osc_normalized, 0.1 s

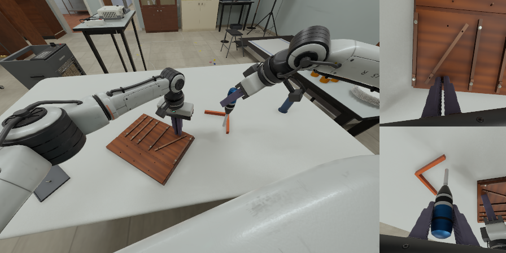R 461 -299 185, 51 18 -84, -33 94 0, 37. L 496 -98 34, 0 0 -100, 59 81 0, 6. Base. Head -20 50. Camera 143 -26 498, 60 -22 -77, -34 -94 0

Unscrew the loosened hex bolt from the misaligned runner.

[0.000, 0.000, 0.000, 0.000, 0.000, 0.000, 0.57, 0.000, 0.000, 0.000, -0.001, -0.004, 0.330, 1.00, 0.000, 0.000, 0.000, 0.000, 0.000]
